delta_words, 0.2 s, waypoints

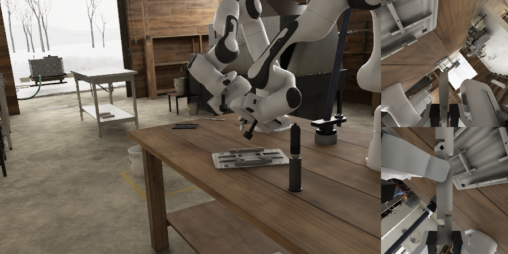R 196 300 1504, 69 72 -3, -61 61 51, 16. L 195 341 1438, -51 42 75, -77 -61 -19, 11. Camera 523, -2 24 97, 100 6 0

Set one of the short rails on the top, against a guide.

R right 0 close 16 L right 0 tipaway 0 close 11
